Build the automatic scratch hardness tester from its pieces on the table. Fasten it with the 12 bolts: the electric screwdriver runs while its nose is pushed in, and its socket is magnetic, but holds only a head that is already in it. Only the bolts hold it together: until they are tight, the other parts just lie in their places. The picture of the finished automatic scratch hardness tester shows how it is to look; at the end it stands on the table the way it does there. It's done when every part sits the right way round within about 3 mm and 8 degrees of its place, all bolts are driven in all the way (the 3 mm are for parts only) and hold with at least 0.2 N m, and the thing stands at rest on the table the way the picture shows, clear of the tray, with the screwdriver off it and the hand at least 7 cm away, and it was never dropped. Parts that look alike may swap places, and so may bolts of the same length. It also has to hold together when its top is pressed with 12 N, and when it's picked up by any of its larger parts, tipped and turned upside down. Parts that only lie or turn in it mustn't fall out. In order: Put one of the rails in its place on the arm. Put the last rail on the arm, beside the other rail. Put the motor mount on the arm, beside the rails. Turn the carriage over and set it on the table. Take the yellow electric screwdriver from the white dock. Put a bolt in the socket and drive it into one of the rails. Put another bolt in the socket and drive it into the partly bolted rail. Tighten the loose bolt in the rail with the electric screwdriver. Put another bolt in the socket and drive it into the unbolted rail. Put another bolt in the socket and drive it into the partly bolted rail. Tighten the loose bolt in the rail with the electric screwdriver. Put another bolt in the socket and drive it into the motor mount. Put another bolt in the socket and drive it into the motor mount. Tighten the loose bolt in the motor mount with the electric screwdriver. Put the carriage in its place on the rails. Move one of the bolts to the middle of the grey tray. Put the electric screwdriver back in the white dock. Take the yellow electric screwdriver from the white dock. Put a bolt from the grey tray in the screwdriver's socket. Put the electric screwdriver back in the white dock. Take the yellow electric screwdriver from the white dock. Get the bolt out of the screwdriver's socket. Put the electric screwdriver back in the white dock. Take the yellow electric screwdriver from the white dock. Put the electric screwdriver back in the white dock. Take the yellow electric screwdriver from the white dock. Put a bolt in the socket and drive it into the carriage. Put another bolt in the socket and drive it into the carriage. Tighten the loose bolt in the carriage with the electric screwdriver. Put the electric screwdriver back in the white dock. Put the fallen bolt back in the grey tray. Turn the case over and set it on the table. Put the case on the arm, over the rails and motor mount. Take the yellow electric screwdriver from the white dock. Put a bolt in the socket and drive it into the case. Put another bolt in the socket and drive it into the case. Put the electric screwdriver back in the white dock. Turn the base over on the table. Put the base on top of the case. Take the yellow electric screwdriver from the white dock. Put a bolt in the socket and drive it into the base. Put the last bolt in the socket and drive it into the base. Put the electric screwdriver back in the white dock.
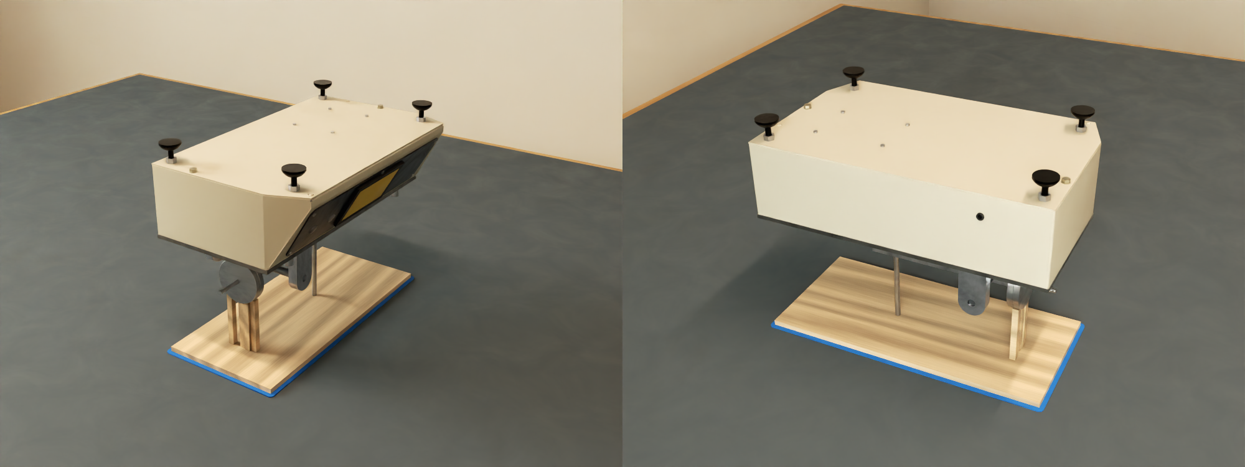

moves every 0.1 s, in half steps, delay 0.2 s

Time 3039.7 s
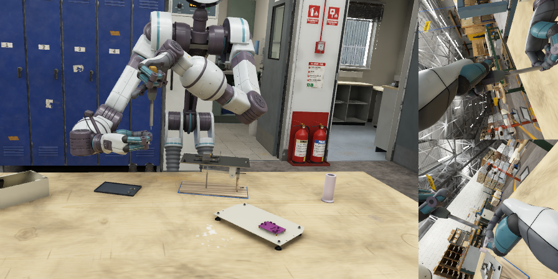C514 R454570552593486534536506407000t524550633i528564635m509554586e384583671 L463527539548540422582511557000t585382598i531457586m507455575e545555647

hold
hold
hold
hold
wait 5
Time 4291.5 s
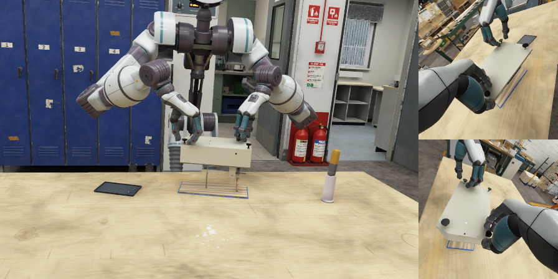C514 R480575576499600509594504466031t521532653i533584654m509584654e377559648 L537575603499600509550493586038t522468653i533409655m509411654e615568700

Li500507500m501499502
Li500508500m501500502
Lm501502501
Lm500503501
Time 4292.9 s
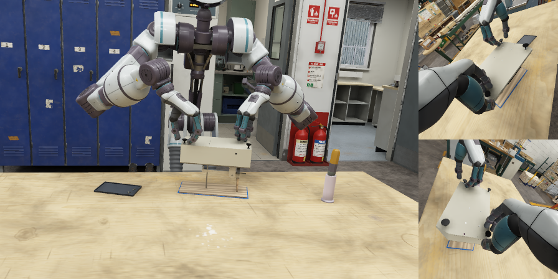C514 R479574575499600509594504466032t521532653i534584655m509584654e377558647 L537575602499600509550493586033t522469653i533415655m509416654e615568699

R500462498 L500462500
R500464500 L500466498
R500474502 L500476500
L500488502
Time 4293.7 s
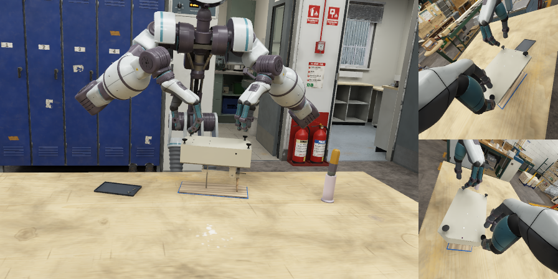C514 R479564575499600509594504466032t521532653i534584655m509584654e378555644 L537565603499600509550493586033t522469653i533415655m509415654e616565695

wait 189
Lt508497500i500499499m500499500
Lt537481496i499500493m500495497
Lt559457480i500489485m499488493
Lt557436460i500489480m498483486
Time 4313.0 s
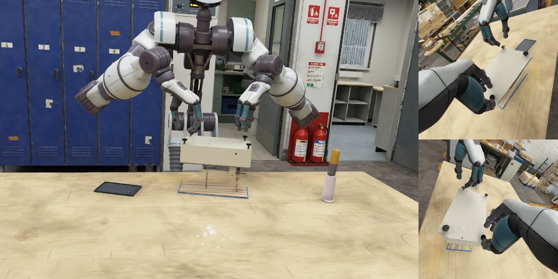C514 R479564575499600509594504466032t521532653i534584655m509584654e378555644 L537565603499600509550493586033t523468653i533415655m509415654e616565694

Lt525430449i500485483m498488487
Lt502450461m499490491
Lt495476481i500494496
Lt497492493
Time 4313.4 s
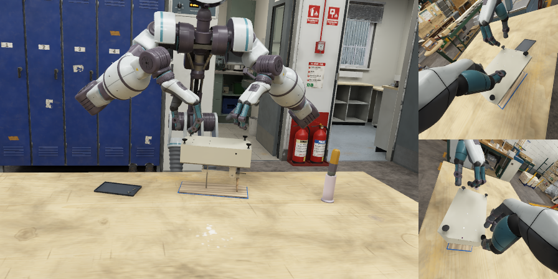C514 R479564575499600509594504466032t521532653i534584655m509584654e378555644 L537565603499600509550493586000t590408619i533405634m507400641e616565694

Lt499498499
Lt499499499
hold
hold
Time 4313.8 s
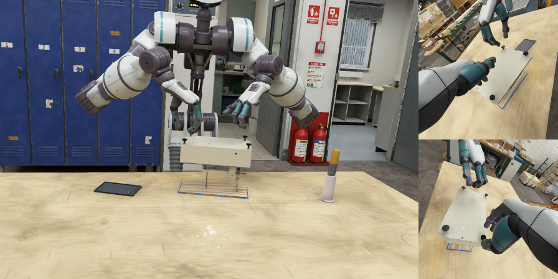C514 R479564575499600509594504466032t521532653i534584655m509584654e378555644 L537565603499600509550493586000t584383599i533399630m507395638e616565694

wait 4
R496498501500502500500 L504500499498500498500
R486498502498506500500 L515500494495500493500
R467496505498512500500 L532502491490498486500
R441494510496520499500 L553504485486494477500
R423490513496526499500 L573506478481494470500
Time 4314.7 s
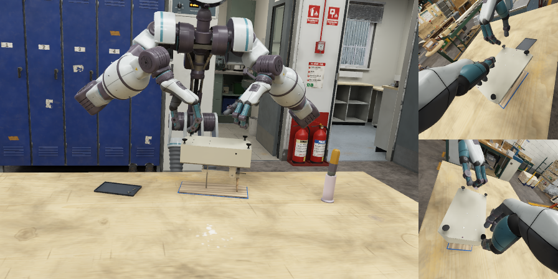C514 R478564575499600509593504464032t521532653i534584655m509584654e376555645 L538566602501600508550493586000t584382598i533399630m507395638e616564695

R410490517494530501500 L585504476475494465500
R406490517494532501500 L589504474474492463500
R406488519496534501500 L590504471476492461500
R408488517496532501500 L591506465476492461500
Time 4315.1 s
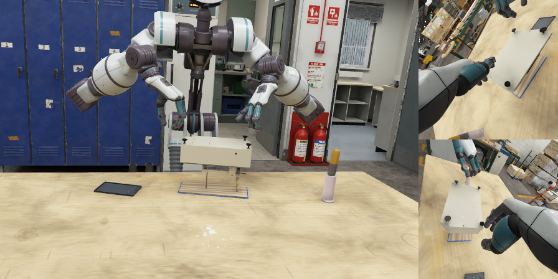C514 R463562578500600506585503448032t521532653i534584655m509584654e363553655 L553567597520598495545495589000t584382598i533399630m507395638e623560699

R414492516496530501500 L593508463476492460500
R425494512496526501500 L593510465478492460500
R446494509498518502500 L593508467478492460500
R467496505498512502500 L591510467479494458500
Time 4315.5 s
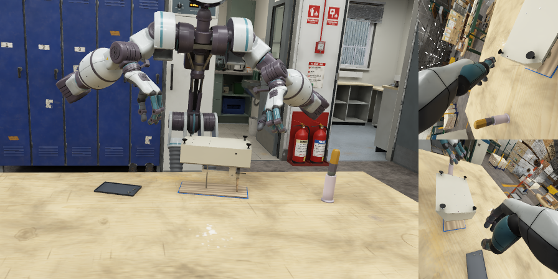C514 R444560581501600502571501429032t521532653i534584655m509584654e347547670 L574567589547586481538500592000t584383598i533399630m507395638e630555705

L593514467479494458500
L595518467481492458500
L595518467481492458500
R500500500 L586526470482494461500
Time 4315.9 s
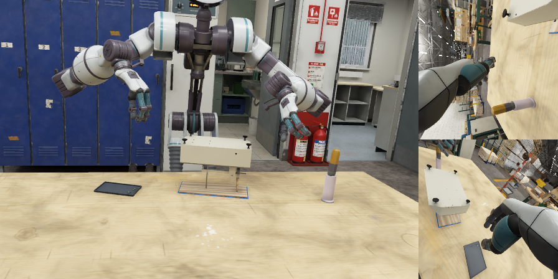C514 R436559583501600500563499422032t521532653i534584655m509584654e341544676 L595568582570566473533503594000t584383598i533399630m507395638e633553710

L567542477487496467500e500508514
L545562483492498476500
L522578490494500487500
L505580495497500495500
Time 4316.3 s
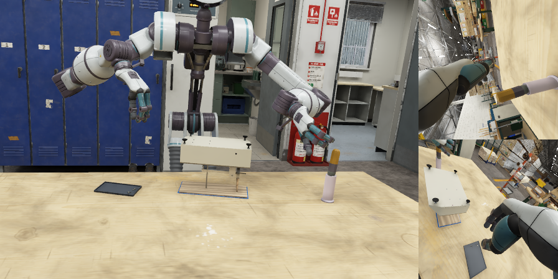C514 R436559583500600500563500423032t521532653i534584655m509584654e341544676 L613573576586541471529506595000t584383598i533399630m507395638e634554713

L498562498498500498500
L498540500
hold
hold
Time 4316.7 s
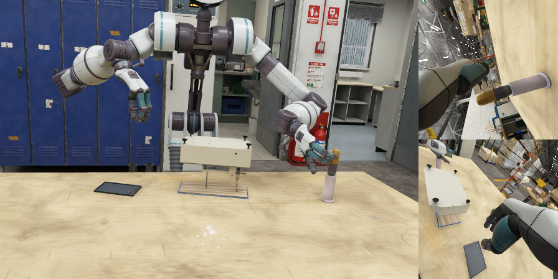C514 R436559582500600500563500423032t521532653i534584655m509584654e341544676 L616587574589535471529506596000t584383598i533399630m507395638e630560715

hold
hold
hold
hold
hold
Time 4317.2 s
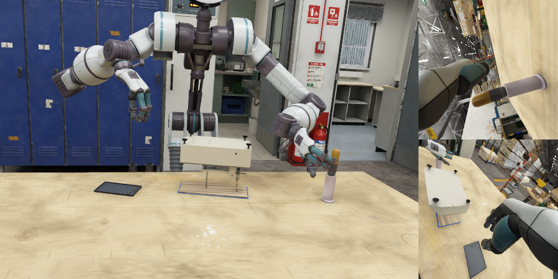C514 R436559583500600500563500423032t521532653i534584655m509584654e341544676 L616589574589535471529506595000t584383598i533399630m507395638e629561715

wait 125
L502502500
L508504501500502500500e510488504
L516504503500506500500
L528504505500510500500
L536510506500512502500
L544508505500514502500
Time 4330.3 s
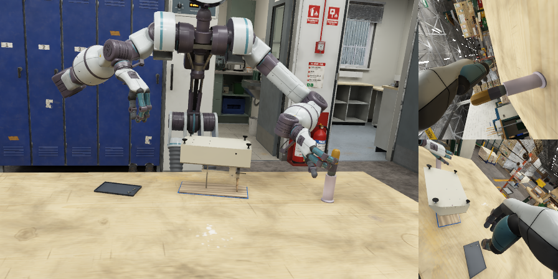C514 R436559582500600500563500423032t521532653i534584655m509584654e341543676 L618590574588535468532506595000t584383598i533399630m507395638e631558716

L546508504500514500500
L540506503500510500500
L530504503500506500500
L522502502500504500500
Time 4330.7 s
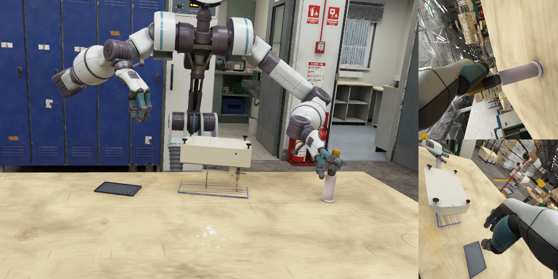C514 R436559583500600500563499423032t521532653i534584655m509584654e341544676 L627592575585535460540507591000t584383598i533399630m507395638e637552723

L518500501
L512500500
hold
hold
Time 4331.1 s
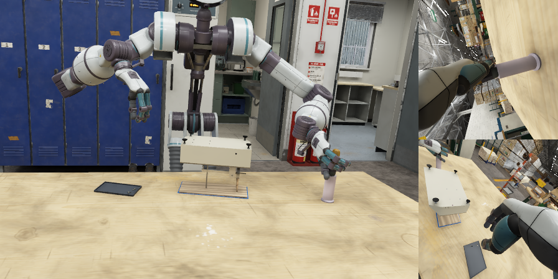C514 R436559583500600500563500423032t521532653i534584655m509584654e341544676 L631592575584535458543507590000t584382598i533399630m507395638e639550725

L504500501i500507497m500508496
Li499516491m500517490
Li499516491m500517490
Li499514490m500516489
Li500512489m500514488
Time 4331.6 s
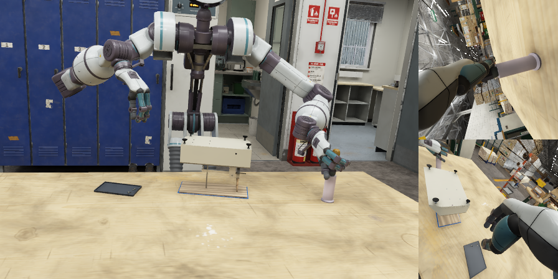C514 R436559583500600500563500423032t521532653i534584655m509584654e341544676 L632592575584535458543507590000t584382598i533410624m507407631e639549726

Li500511488m500512487
Li500501499m500510487
Li500497504m500509486
Lm500509486
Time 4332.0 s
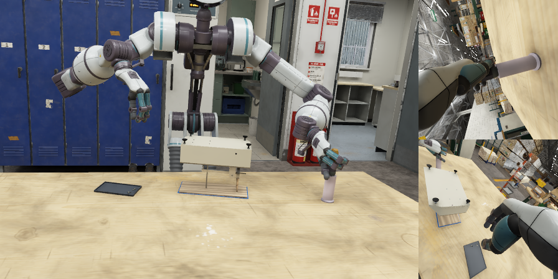C514 R436559582500600500563500423032t521532653i534584655m509584654e341544676 L632592575584535458542507590000t584382597i532425612m507424616e639549725

Lm500509485
Li500502498m500500499
Lm500500499
Li500503497m500500499
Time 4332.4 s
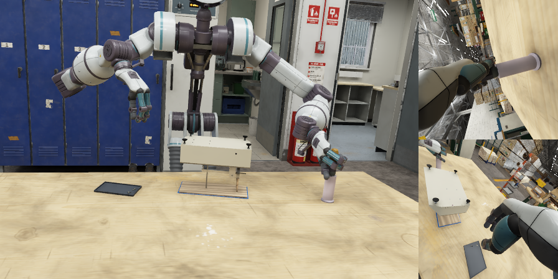C514 R436559582500600500563500423032t521532653i534584655m509584654e341544676 L632592575584536458542507590000t584382597i532421617m507435599e639550725

Li500504496m500501498
Li500504496m500501497
L504500501i500504495m500501497
Li500504496m500501496
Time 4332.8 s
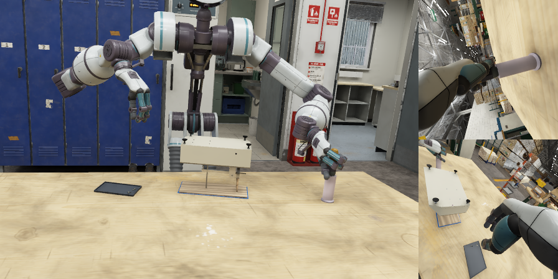C514 R436559582500600500563500423032t521532653i534584655m509584654e341544676 L632592575584536458542507590000t584382597i532425613m507434600e639550725

L504500499500500500500m500501496
Li500503497m500501496
L504500499502500500500i500503497m500501496
L505500497i500503497m500501496
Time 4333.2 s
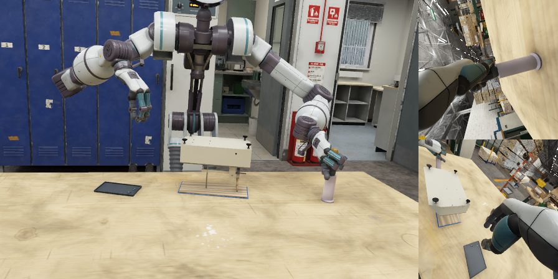C514 R436559582500600500563500423032t521532653i534584655m509584654e341544676 L632592575584536459542507591000t584382597i532429610m507436597e639550725

L505500495502502500500i500503497
L505500495i500503496m500501496
L505502493502500502500
L505502493i500502496m500501496
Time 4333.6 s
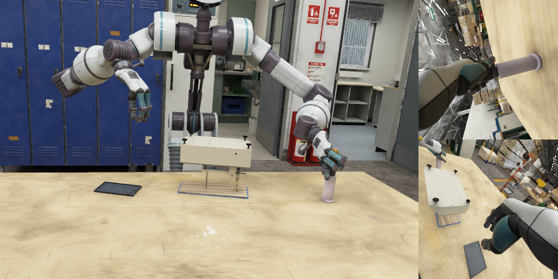C514 R436559583500600500563500423032t521532653i534584655m509584654e341544676 L632592574583537459542506590000t584382597i532432608m507438594e639549724

L505502493i500502496
L506502491502498500500i500502496m500501496
Li500502496
L505502493i500502496
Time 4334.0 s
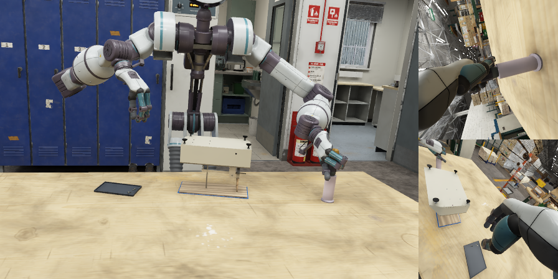C514 R436559583500600500563499423032t521532653i534584655m509584654e341544676 L632593573582539459542506590000t584382597i532435605m507440592e639549724

L505502493500498500500i500502496m500500496
Li500502496m500500496
Li500502496m500500496
L503502496i500502496m500500496
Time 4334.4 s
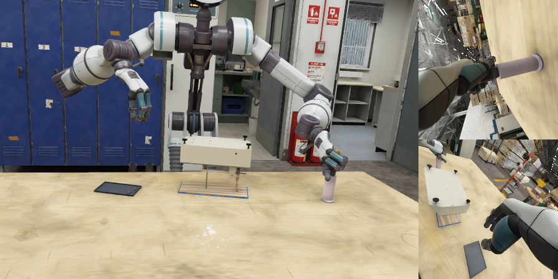C514 R436559583500600500563500423032t521532653i534584655m509584654e341544676 L632593572582540459542505590000t585382597i532437604m507441591e639549723

Li500502496m500500496
Li500502496m500500496
Lm500500496
Li500502496m500500496
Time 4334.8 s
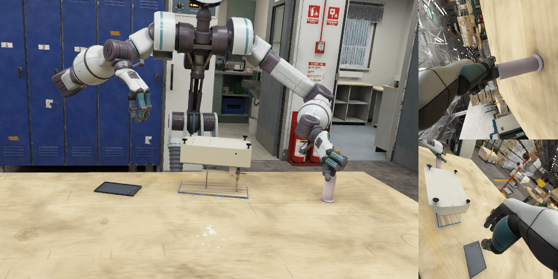C514 R436559583500600500563500423032t521532653i534584655m509584654e341544676 L632593572582540459542505591000t585382597i532439602m507443590e639549722

Lm500500496
Li500502496m500500496
Li500502496m500500496
Lm500500495
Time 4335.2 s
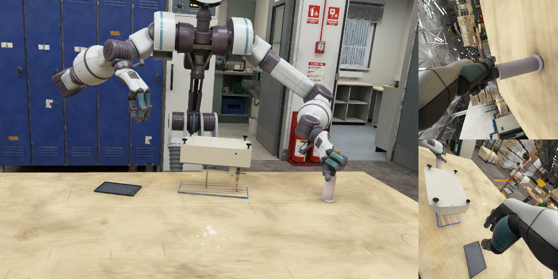C514 R436559583500600500563500423032t521532653i534584655m509584654e341544676 L632593572582540460542505591000t585382597i532441602m507444589e639549722

Li500502495
hold
Lm500499495
Li500501495m500499495
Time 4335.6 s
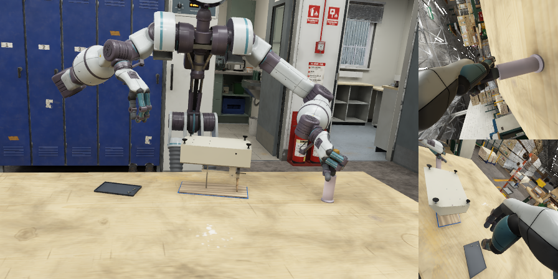C514 R436559583500600500563500423032t521532653i534584655m509584654e341544676 L632593572582540460542505591000t584382597i531443600m507446587e639549722

L504498499i500501495
L504492499m500499495
L504482501i500501496m500499495
L502466500i500501496e512478498
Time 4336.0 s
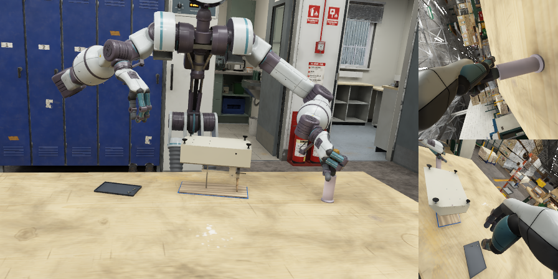C514 R436559582500600500563500423032t521532653i534584655m509584654e341544676 L632593572582540460542505591000t584382597i531445598m507447586e639549722

L500450500i500501496m500499495
L500434498i500501496
L500426500i500501496m500499495
L500418500i500501496
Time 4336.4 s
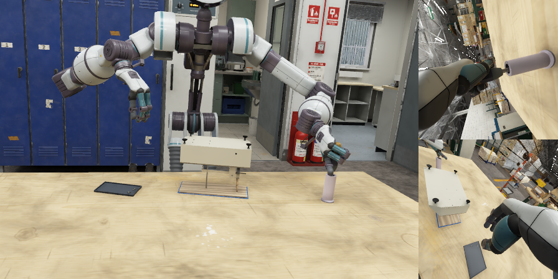C514 R436559582500600500563500423032t521532653i534584655m509584654e341543676 L633585572583539460542505591000t583382598i531446597m507448584e641546722

L500418500i500501496m500499495
L500422500i500501496
L500434500i500501496m500499495e515466494
L500452500i500501496
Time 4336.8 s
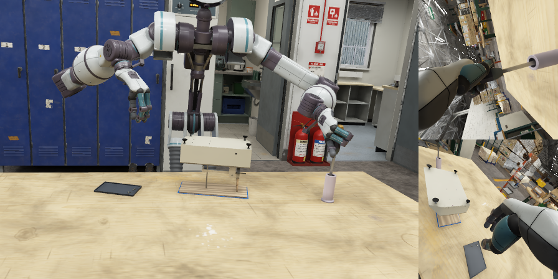C514 R436559582500600500563500423032t521532653i534584655m509584654e341543676 L633568572583539460542505591000t584382598i531448595m508449583e644539721

L498472500i500501496m500499495
L498488500i500501496
Li500501496
Li500501496m499498495
